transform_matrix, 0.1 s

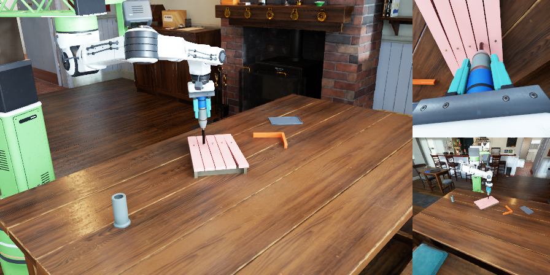R 704 199 167, 2 1 -100, -86 -52 -2, 35. Base. Camera 1329 -1084 625, -40 84 -36, 91 42 -3
matrix: 0.518 -0.855 0.015 0.704 -0.855 -0.518 0.008 0.199 0.001 -0.017 -1.000 0.167; gripper: 0.035
base: 0.000 0.000 0.000

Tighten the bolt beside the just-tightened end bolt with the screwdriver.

matrix: 0.520 -0.854 -0.001 0.702 -0.854 -0.520 0.003 0.198 -0.003 0.000 -1.000 0.160; gripper: 0.000
